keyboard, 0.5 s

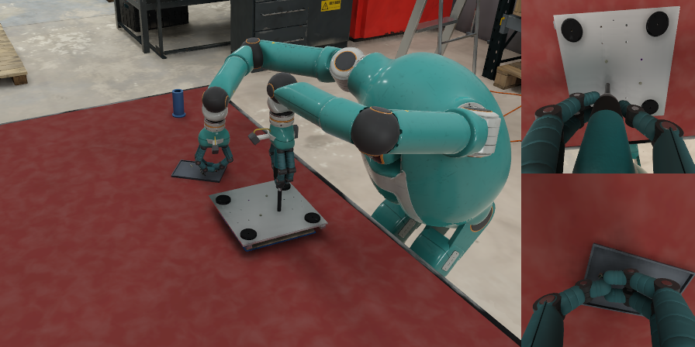R -122 895 1498, -5 100 5, -99 -4 -16, 0, tips 0 -5 129, 12 3 130, -12 2 130. L 65 763 1258, 1 100 -1, -32 1 95, 22, tips 0 20 145, 12 -18 146, -12 -20 146. Base. Camera 913, 1 52 86, 100 -2 0

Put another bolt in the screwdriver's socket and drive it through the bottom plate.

R> d37 r54 s41 k19 e9 l10 L> a2 r51 w3 e4 x15
